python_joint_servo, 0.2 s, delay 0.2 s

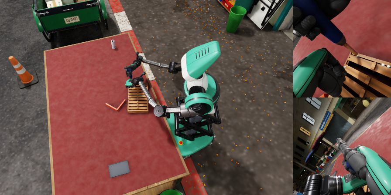R joints 33 26 0 83 112 -69 19, 571 -169 229, -22 97 6, 98 22 1, 0, tips 66 95 80, 21 47 83, 5 41 79, -12 39 74, -29 46 76. L joints 69 -3 -64 67 33 -67 29, 580 -161 63, 0 0 -100, -84 54 0, 0, tips 21 -44 80, 17 -47 124, 6 -43 74, -9 -40 66, -23 -39 60. Torso joints 204. Base. Camera 374 983 1579, 3 -56 -83, -100 -3 -2
right.servo_j([0.583, 0.453, 0.002, 1.448, 1.949, -1.203, 0.326])
right.gripper.move(0.000)
right.move_thumb(0.066, 0.095, 0.080)
right.move_index(0.021, 0.047, 0.083)
right.move_middle(0.005, 0.041, 0.079)
right.move_ring(-0.012, 0.039, 0.074)
right.move_little(-0.029, 0.046, 0.076)
left.servo_j([1.199, -0.057, -1.113, 1.175, 0.569, -1.170, 0.510])
left.gripper.move(0.000)
left.move_thumb(0.021, -0.044, 0.080)
left.move_index(0.017, -0.047, 0.124)
left.move_middle(0.006, -0.043, 0.074)
left.move_ring(-0.009, -0.040, 0.066)
left.move_little(-0.023, -0.039, 0.060)
torso.move(0.204)
base.move(0.000, 0.000, 0.000)

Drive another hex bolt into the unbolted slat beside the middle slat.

right.servo_j([0.595, 0.464, 0.001, 1.471, 1.943, -1.197, 0.359])
right.move_thumb(0.065, 0.096, 0.080)
right.move_index(0.022, 0.046, 0.078)
right.move_middle(0.005, 0.042, 0.074)
right.move_ring(-0.012, 0.039, 0.070)
right.move_little(-0.029, 0.046, 0.074)
left.servo_j([1.198, -0.056, -1.114, 1.176, 0.569, -1.170, 0.511])
left.move_thumb(0.021, -0.045, 0.081)
left.move_index(0.017, -0.049, 0.124)
